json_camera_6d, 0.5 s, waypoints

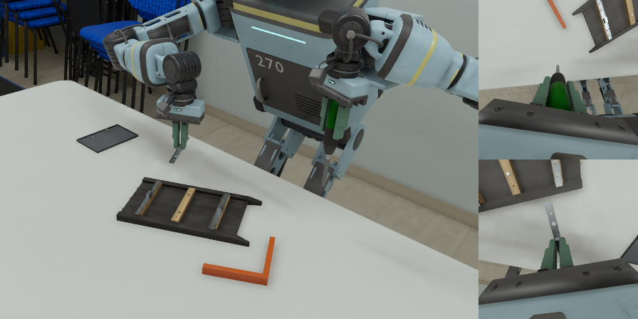R -153 -41 1288, -8 86 50, -98 -16 12, 7. L 190 -63 1022, -8 86 50, -53 -46 71, 31. Base. Camera 1461, 8 -86 -50
{"right": {"position": [-0.153, -0.041, 1.288], "rotation": [-0.182, 0.482, -0.857, -0.980, -0.161, 0.118], "gripper": 0.007}, "left": {"position": [0.190, -0.063, 1.022], "rotation": [-0.845, 0.211, -0.491, -0.529, -0.460, 0.713], "gripper": 0.031}, "base": [0.000, 0.000, 0.000]}

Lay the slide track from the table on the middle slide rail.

{"right": {"position": [-0.155, -0.042, 1.289], "rotation": [-0.182, 0.481, -0.858, -0.980, -0.159, 0.119], "gripper": 0.000}, "left": {"position": [0.189, -0.065, 1.023], "rotation": [-0.845, 0.211, -0.491, -0.529, -0.459, 0.714], "gripper": 0.000}, "base": [0.000, 0.018, 0.000]}
